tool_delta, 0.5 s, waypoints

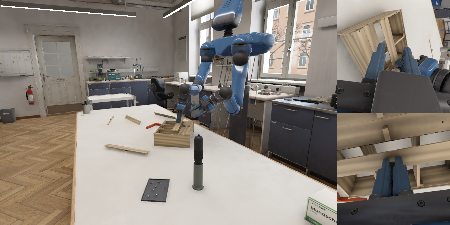R 59 370 1318, -20 98 5, -21 1 -98, 7. L 144 283 1172, -82 56 12, -43 -75 50, 29. Base. Camera 501, 0 23 97, 100 2 0

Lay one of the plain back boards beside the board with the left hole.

R501500509500500500493 L499500501500500500503 B500500500
